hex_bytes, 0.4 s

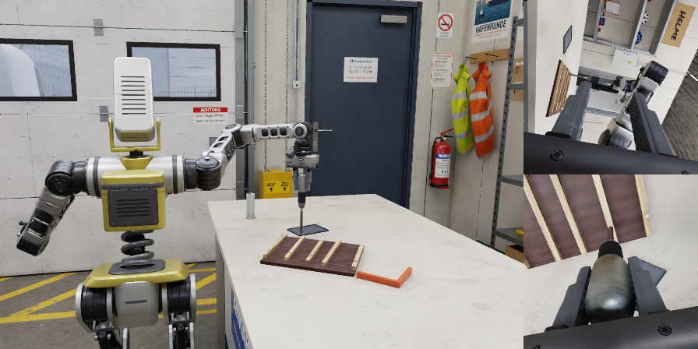R 150 317 1520, 0 100 0, -92 0 39, 35. L -538 329 1659, 98 0 19, 0 -100 0, 40. Base. Camera 1301, 0 17 98, 100 0 0

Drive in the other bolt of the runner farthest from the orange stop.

7DB9E27C67FF7FF849C54800800800800800800A2D800800800
